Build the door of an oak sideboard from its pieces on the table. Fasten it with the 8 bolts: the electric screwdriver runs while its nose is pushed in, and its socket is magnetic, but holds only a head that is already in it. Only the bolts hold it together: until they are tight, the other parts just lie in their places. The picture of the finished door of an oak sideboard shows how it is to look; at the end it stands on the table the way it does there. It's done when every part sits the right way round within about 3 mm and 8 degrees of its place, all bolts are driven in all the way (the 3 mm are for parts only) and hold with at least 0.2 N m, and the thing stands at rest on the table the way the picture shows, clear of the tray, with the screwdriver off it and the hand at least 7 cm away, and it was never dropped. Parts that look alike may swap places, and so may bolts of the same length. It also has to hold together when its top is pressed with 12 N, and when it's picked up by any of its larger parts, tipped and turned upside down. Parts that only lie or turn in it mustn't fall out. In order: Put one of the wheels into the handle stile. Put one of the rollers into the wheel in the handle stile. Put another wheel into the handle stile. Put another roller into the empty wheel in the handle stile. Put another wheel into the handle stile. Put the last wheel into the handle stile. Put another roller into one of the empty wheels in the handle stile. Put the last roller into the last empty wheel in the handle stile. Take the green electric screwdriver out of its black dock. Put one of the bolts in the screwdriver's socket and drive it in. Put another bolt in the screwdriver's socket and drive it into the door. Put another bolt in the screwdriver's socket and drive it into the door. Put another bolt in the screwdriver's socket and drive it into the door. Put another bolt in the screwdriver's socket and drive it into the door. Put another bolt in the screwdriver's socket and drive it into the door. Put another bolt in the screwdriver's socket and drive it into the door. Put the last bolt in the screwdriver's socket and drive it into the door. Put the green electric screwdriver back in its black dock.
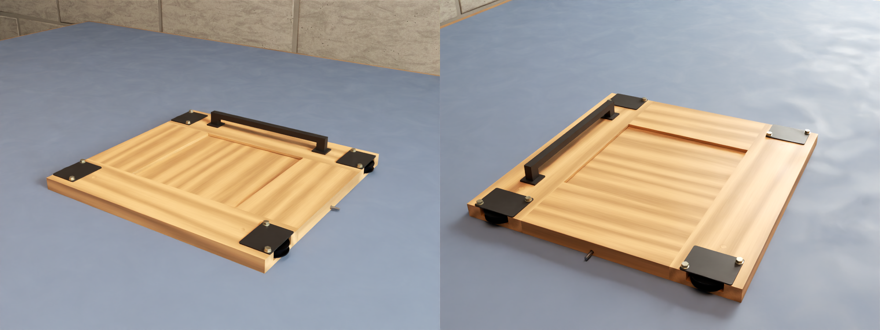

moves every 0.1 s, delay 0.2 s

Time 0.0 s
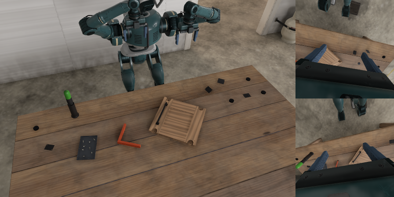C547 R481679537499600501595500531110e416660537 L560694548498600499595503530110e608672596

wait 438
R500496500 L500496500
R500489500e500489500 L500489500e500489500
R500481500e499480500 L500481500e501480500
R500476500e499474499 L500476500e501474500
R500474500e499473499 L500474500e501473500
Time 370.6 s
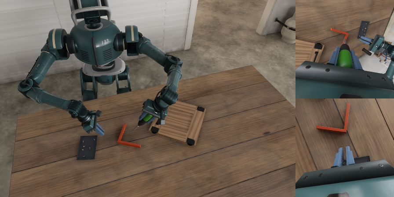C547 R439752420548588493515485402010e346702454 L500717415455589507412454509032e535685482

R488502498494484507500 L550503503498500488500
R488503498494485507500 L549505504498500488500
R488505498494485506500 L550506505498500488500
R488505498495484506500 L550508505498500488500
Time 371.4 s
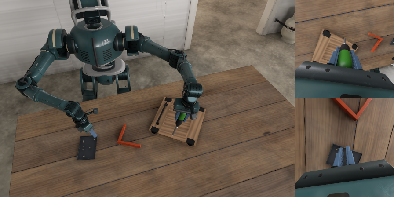C547 R428755417532595496562476426010e345698453 L545721419489599503401489510032e541680489

R487505497497483506500 L515513501499500495500
R487505498497483506500 L506508500499500497500
R488505498497484506500 L502503500
R488504498498484506500
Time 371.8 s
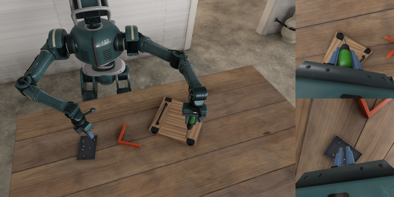C547 R421757416523597498583480448010e345697453 L558729419502600500401501510032e543683491

R488505498498483506500
R489506498498483506500
R489506498499483506500
R490506498499483506500
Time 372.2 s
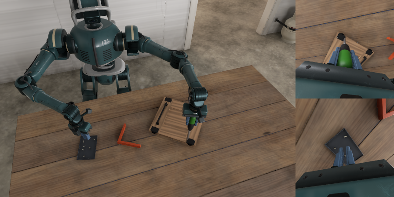C547 R417759415515599499594485469010e345696453 L558730419502600500401502510032e543683491

R490507499499483506500
R490507499500483506500
R492507499500486505500
R494507499500489504500
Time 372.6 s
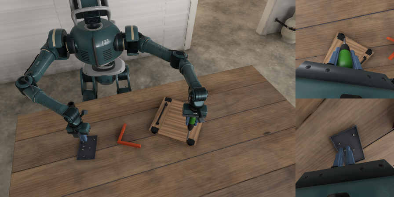C547 R411762414505600501600495498010e347696452 L558730419502600500401502510032e543683491

R496505500500492502500
R498502500500496501500
hold
hold
